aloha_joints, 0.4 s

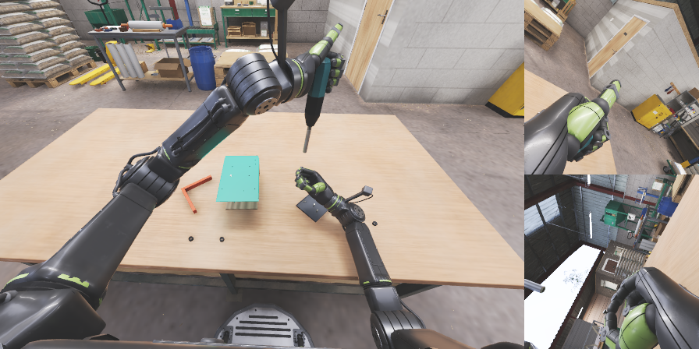R joints 11 12 -5 81 125 -58 6, 492 -91 943, -14 89 44, 99 16 0, 0, tips 18 38 106, 19 51 108, 7 45 66, -10 42 60, -22 40 54. L joints 72 8 -49 105 33 -58 122, 498 -165 1250, 7 -99 -10, -100 -7 3, 0, tips 65 -96 80, 22 -36 67, 5 -34 71, -11 -35 73, -28 -41 77. Torso joints 398. Base. Head 2 47. Camera 103 1 1366, 68 2 -73, 3 -100 0
[1.262, 0.136, -0.859, 1.837, 0.580, -1.018, 2.122, 0.00, 0.065, -0.096, 0.080, 0.022, -0.036, 0.067, 0.005, -0.034, 0.071, -0.011, -0.035, 0.073, -0.028, -0.041, 0.077, 0.198, 0.208, -0.082, 1.422, 2.190, -1.015, 0.099, 0.00, 0.018, 0.038, 0.106, 0.019, 0.051, 0.108, 0.007, 0.045, 0.066, -0.010, 0.042, 0.060, -0.022, 0.040, 0.054, 0.398, 0.000, 0.000, 0.000, 0.034, 0.819]

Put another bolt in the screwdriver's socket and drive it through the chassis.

[1.170, 0.199, -0.912, 1.847, 0.636, -0.869, 2.026, 0.00, 0.065, -0.096, 0.080, 0.022, -0.038, 0.062, 0.005, -0.037, 0.065, -0.011, -0.036, 0.068, -0.028, -0.041, 0.076, 0.260, 0.228, -0.104, 1.341, 2.211, -1.114, 0.099, 0.00, 0.019, 0.041, 0.105, 0.020, 0.048, 0.106, 0.007, 0.044, 0.066, -0.010, 0.042, 0.060, -0.021, 0.040, 0.053, 0.398, 0.000, 0.000, 0.000, 0.035, 0.819]
